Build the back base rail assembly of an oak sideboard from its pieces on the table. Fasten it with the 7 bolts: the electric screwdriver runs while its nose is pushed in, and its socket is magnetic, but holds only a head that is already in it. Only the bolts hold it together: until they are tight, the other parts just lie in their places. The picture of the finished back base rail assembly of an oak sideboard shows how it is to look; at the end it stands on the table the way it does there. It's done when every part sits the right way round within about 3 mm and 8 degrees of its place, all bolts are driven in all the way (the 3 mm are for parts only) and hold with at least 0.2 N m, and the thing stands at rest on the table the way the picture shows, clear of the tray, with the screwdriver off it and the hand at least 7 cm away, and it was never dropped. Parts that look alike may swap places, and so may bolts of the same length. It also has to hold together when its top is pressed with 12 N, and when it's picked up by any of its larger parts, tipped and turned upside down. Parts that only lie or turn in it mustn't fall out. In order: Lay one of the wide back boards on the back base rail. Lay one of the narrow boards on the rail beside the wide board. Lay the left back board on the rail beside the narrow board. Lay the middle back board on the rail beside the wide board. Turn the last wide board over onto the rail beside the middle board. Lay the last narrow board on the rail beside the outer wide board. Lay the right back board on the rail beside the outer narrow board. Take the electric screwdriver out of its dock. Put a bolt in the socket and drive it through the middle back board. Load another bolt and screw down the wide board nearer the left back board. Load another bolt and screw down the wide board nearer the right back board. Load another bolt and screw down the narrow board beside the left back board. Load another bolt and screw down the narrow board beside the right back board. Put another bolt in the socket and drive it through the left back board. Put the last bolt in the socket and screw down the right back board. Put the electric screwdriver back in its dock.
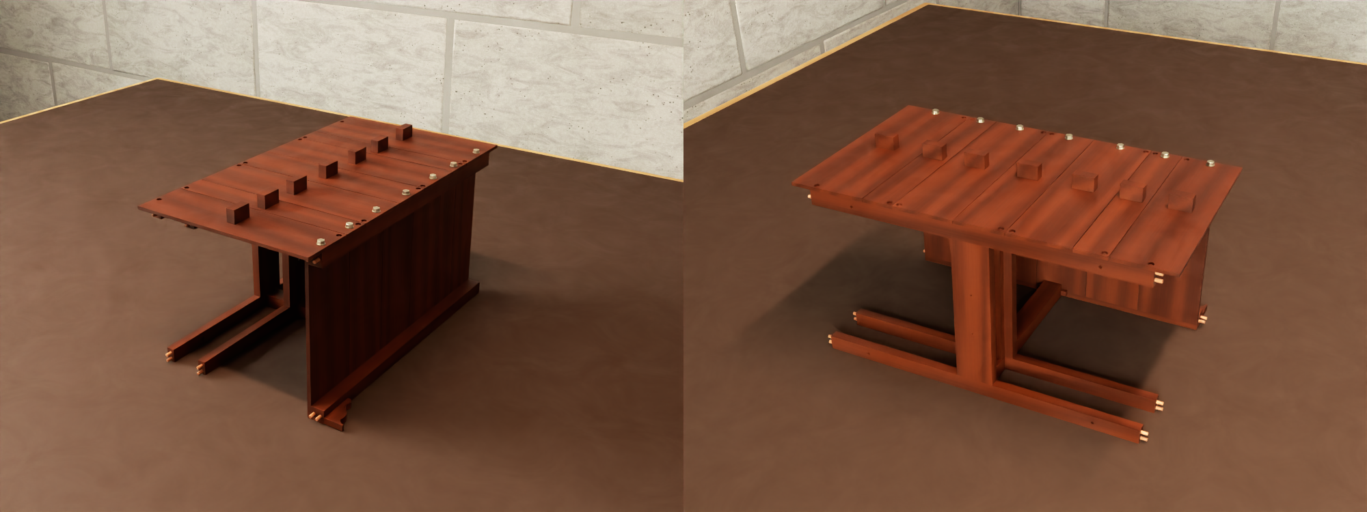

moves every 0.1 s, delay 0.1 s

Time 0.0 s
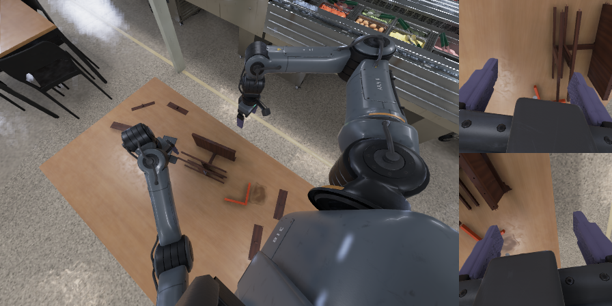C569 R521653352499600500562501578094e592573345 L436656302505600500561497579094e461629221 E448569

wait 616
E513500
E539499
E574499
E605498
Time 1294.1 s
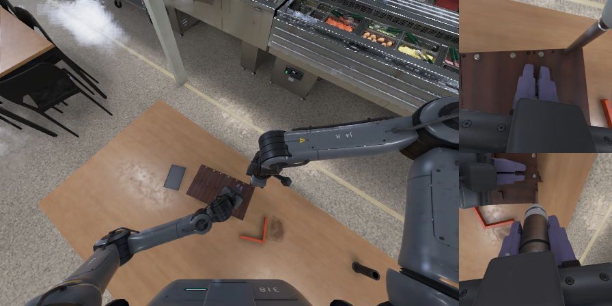C568 R528656281497600499528502596034e594558283 L514697282539580546579496439008e407642225 E500568

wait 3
R500503499
R500502499
R500501500
R500500500
R500499500
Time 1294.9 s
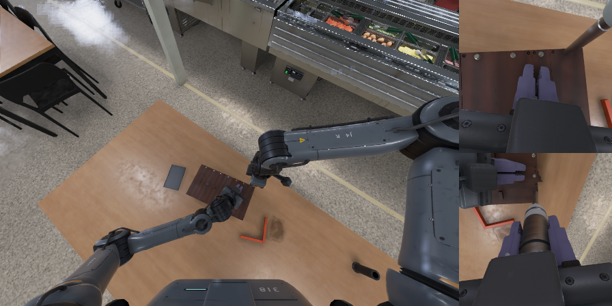C568 R527656281498600499528502596034e594558283 L514697282539580546579496439008e407642225 E500568

R500499499
hold
R500500500
hold
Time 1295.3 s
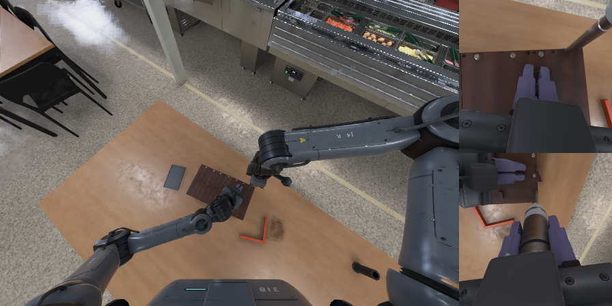C568 R527655281498600499528502596034e594557283 L514697282539580546579496439008e407642225 E500568

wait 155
R500499500
R501495500
R501490500
R501483500
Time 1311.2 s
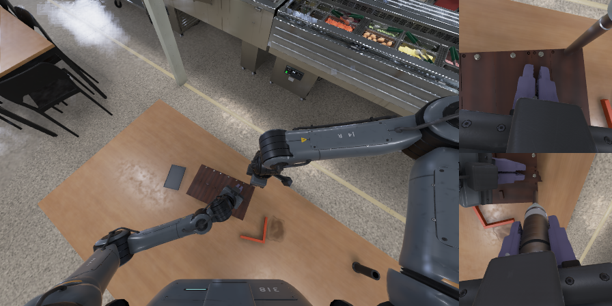C568 R528653281497600499528502596034e595556282 L514697282539580546579496439008e407642225 E500568

R501482499
R500485500
R501490501 L500502500
R503494504 L500498500
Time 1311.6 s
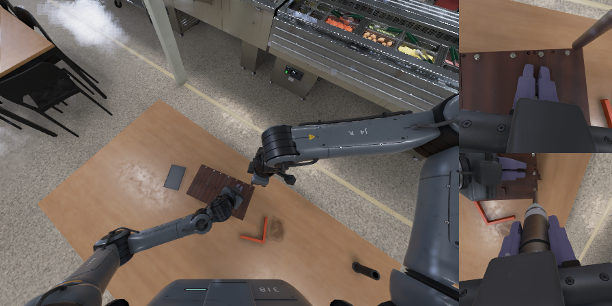C568 R528648281497600499528502596034e596553281 L514697282539580546579496439008e407642225 E500568

R507496509499502499500 L499493502500500501500
R512497517498504499500 L497485508500499502500
R518498525498505500500e511496493 L493479515501498503505
R524501532497506500500 L488477522502496504500
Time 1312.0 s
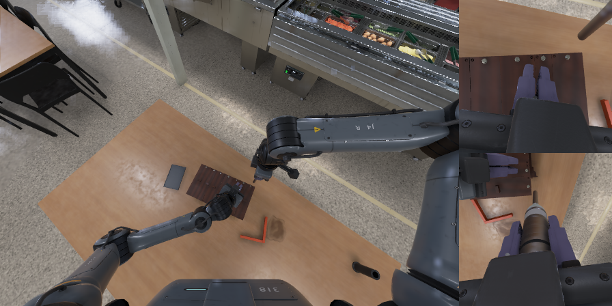C569 R532646287498600497532504595034e598552280 L513692284537581546580498440008e407642226 E500568

R527504535497507499500 L482476527502494506511
R528507535498507499500 L477476531501494508500
R528509534499507500500 L473476530501495508506
R529509534499507500500 L469475524501495507500
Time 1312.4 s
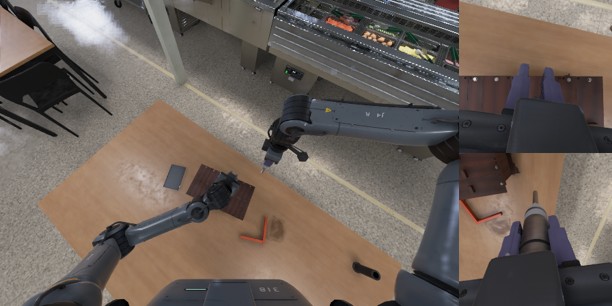C568 R545649304498600493542508590034e604553277 L503680298524583551584509447025e407641230 E500568

R528508534500506500500 L466475519501496506507
R527509532500505500500e500503500 L462477516500498504500
R527509531500505500500 L459480513500498502507
R529507530501505500500 L458486514502498499500
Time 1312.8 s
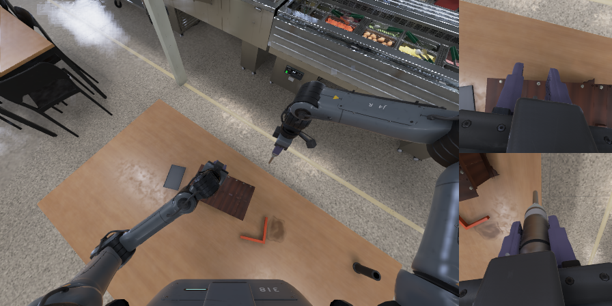C568 R557653318497600492550509586034e604555277 L486669305516584552586514451039e409645218 E500568

R530506531502505500500 L458491521503498497505
R532507531502505499500 L461496525504497496500e541510464
R533507531503504499500 L464499528505497496504
R530506531503504500500 L465501531506496496500
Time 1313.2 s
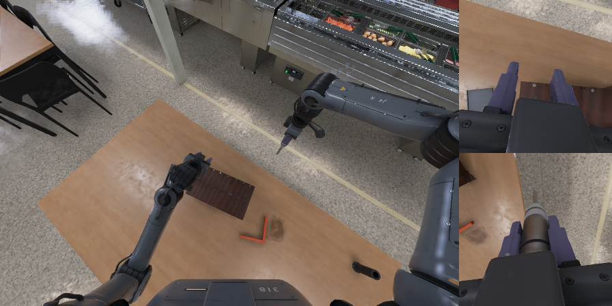C569 R571656331497600495556506583034e604558278 L469667316519580557588512454048e426649202 E500568

R529505529503504500500 L467503531506495495500
R526505527503503499500 L467502533506494495500
R521505522503502499500 L466501535507493496500
R514503515502502499500 L464499534507491497500
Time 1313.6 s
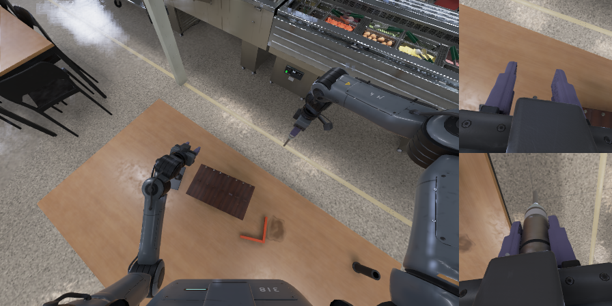C569 R582659342497600499560503580034e601562280 L455668330519573566592509463048e432650206 E500568

R508502508 L464496532507490498505
R504501503501500500500 L465493532506490499500
R501499501501500500500 L465489531506489500500
L464485528506488501500
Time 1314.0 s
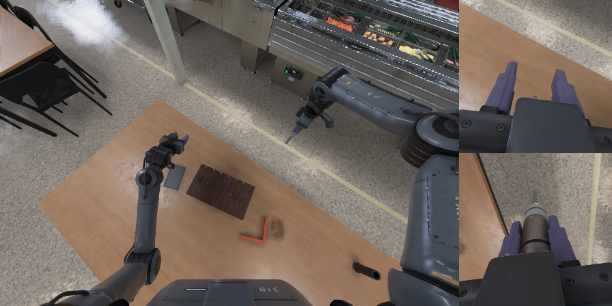C569 R584660344497600500560501580034e600563280 L441666343512567573597510476052e429650212 E500568

L464483523505488502497
L468484519504489502500
L474485515503491502500
L482489510502494502507
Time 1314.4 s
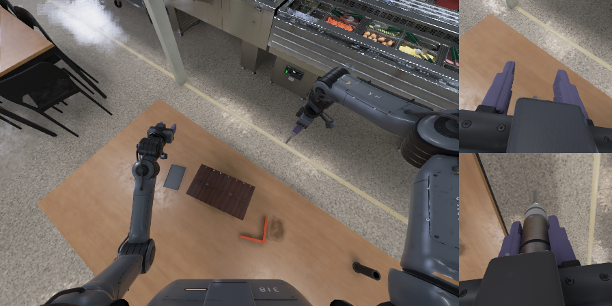C568 R584660344497600501561501579034e600563280 L426659353497562579599513493049e423648219 E500568

L490493505501496501500
L496497502
hold
hold
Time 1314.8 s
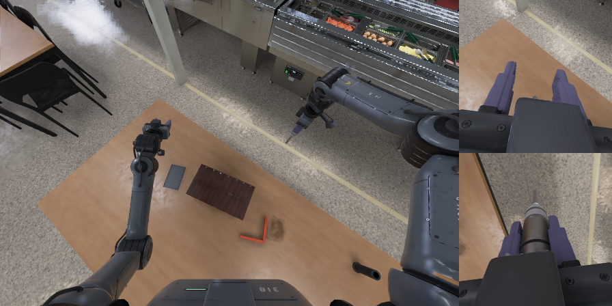C568 R584660344497600501561501579034e600563280 L422656355493560579599514498050e421647222 E500568

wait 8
B500500498
B498501487
B495502469
B493503452
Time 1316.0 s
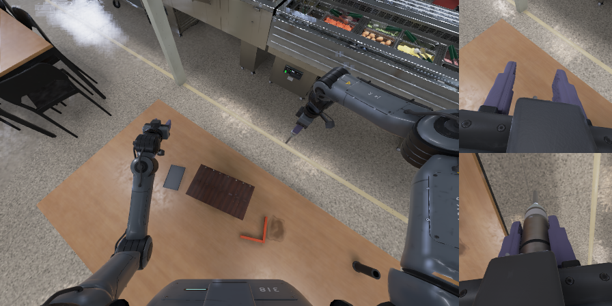C568 R585660344497600501561501579034e601563279 L423656356493560579599514497050e421647222 E500568

B492503443
B492503442
L500499500 B493503448
B495503462
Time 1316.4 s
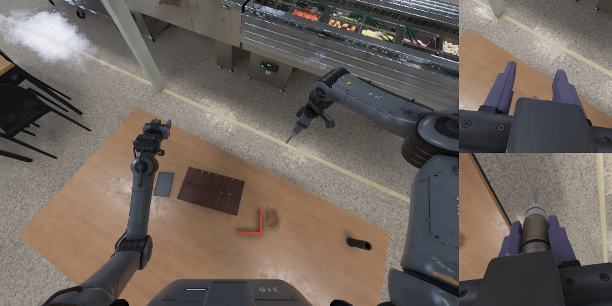C568 R590661340497600501563501577034e605564273 L428658356495560580599514495050e423648224 E500568

B497502481
B498500489
B497500480
B495501462
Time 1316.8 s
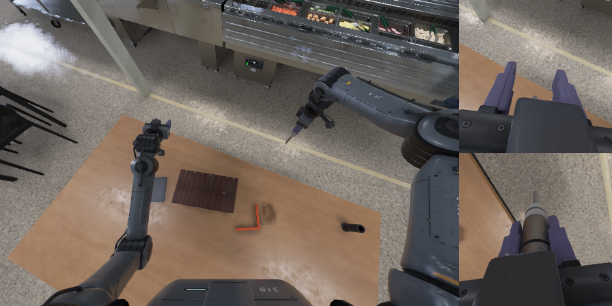C568 R582657342497600501560501580034e599559278 L420653352492560579599514499050e420644218 E500568

B493501448
B492501441
B492501443
B493501451
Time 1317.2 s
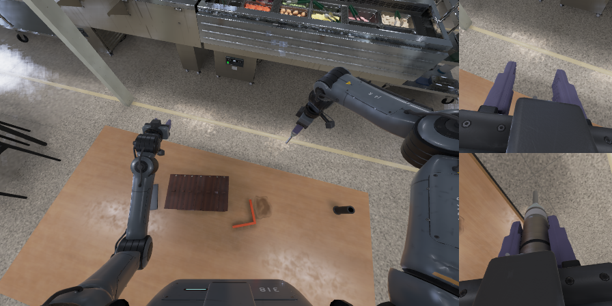C568 R589659339497600501563501578034e605561272 L427655354495560579599514496050e423646222 E500568

B495501466
B498501484
R499499501 B498500489
B496500477
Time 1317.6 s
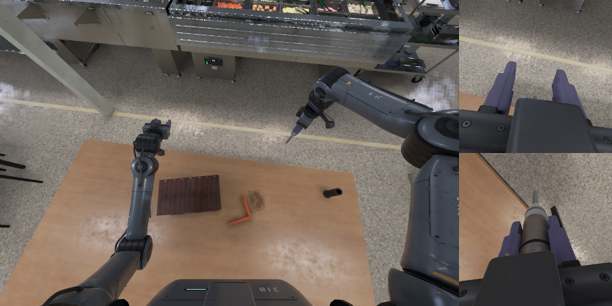C568 R584661344497600501559501581034e602564279 L422658352491561579599514500050e423648219 E500568

B494499458
B492499445
B492499440
B492500444
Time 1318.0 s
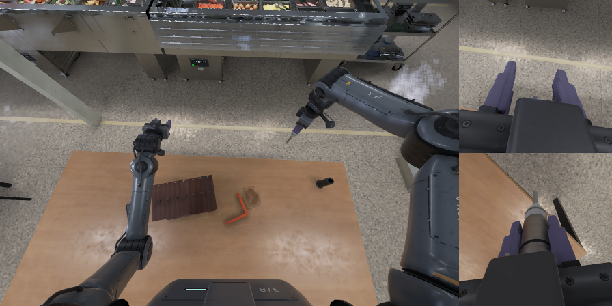C568 R591661342498600501563501577034e606563274 L429657358495560580599514495050e424648226 E500568

B493500455
B496500471
B498499487
B498499487
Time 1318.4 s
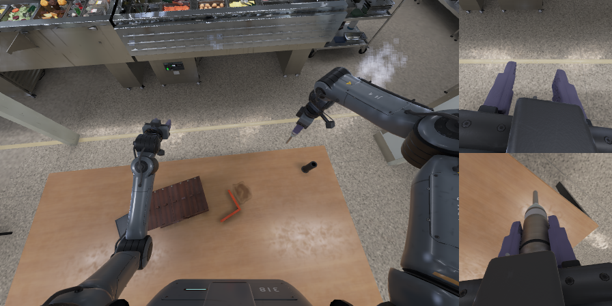C568 R583662344497600501561501579034e599564279 L420658355493561579599514498050e419649222 E500568

B496498472
B494498454
B492497443
B492497441
